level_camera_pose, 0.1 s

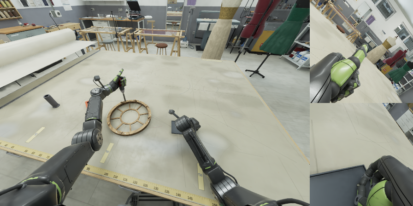R 223 606 361, 6 100 5, 80 -8 59, 0, tips 18 41 105, 19 54 107, 7 44 64, -9 41 57, -21 41 51. L -174 391 614, 97 5 22, 22 5 -97, 0, tips 65 -95 79, 23 -33 63, 5 -30 62, -11 -29 63, -28 -45 75. Base. Head 0 45. Camera 1365, 0 71 70, 100 0 0
R556651340506600505580492559000t500500500i500500500m500500500r500500500l500500500 L457598403597505522522505403000t500500500i500500500m500500500r500500500l500500500 B500500500 E500500

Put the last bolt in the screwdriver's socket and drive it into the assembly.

R556650340506600505580492559000t500503499i501496498r499501500 L457599403597505522522505402000t499499500i500497497m500495495r499496495l500500499
